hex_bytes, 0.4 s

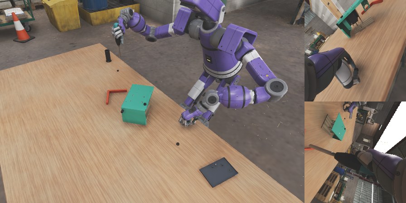R -260 490 1185, -79 34 -52, 55 0 -84, 0, tips 65 96 78, 21 36 85, 5 31 77, -12 23 56. L 194 840 772, -1 99 -10, 99 2 11, 3, tips 18 -33 107, 18 -58 108, 6 -45 63, -10 -43 56. Base. Camera 845, 0 65 76, 100 0 0

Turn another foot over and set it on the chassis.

800800800800800800FFF800800800800800800800800800800800800824806813800B837F2FFF800800800800800800800800800800800800800800800
